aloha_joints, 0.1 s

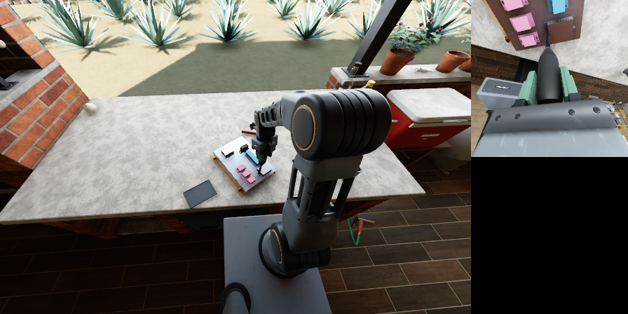R joints -4 15 119 -6 55 -24, 415 8 209, -15 -9 -99, 52 -85 0, 37. Torso joints 506. Base. Head -4 54. Camera 13 161 764, 59 -4 -81, -7 -100 0
[-0.064, 0.263, 2.078, -0.097, 0.954, -0.423, 0.40, 0.506, 0.000, 0.000, 0.000, -0.069, 0.943]

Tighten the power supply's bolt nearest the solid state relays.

[-0.064, 0.271, 2.077, -0.098, 0.950, -0.422, 0.00, 0.506, 0.000, 0.000, 0.000, -0.071, 0.943]
